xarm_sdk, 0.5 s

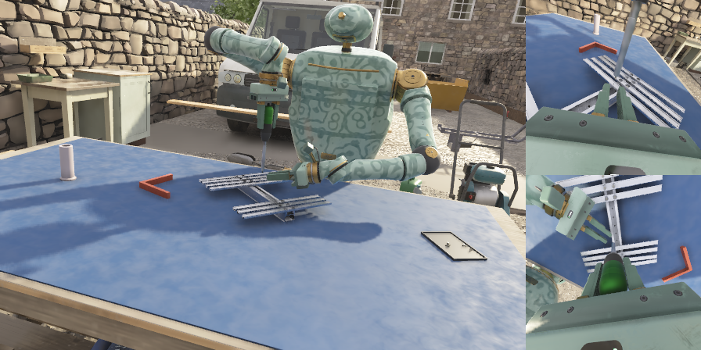R 485 -148 240, 0 1 -100, 82 -57 0, 34. L 483 -116 78, 7 -96 -27, -100 -7 -1, 14. Base. Camera 1591 230 457, -90 -31 -31, -35 93 9
right.set_servo_cartesian([485.4, -148.4, 240.1, -179.8, -0.4, 55.4])
right.set_gripper_position(266)
left.set_servo_cartesian([483.4, -115.7, 77.9, -178.8, -74.5, -87.2])
left.set_gripper_position(110)
base.move(0.0, 0.0, 0.0)

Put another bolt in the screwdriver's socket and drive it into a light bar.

right.set_servo_cartesian([465.4, -208.1, 226.3, -179.6, -3.3, 55.4])
right.set_gripper_position(189)
left.set_servo_cartesian([490.2, -13.4, 76.4, -179.3, -62.1, -86.7])
left.set_gripper_position(87)
base.move(0.0, 0.2, 0.0)
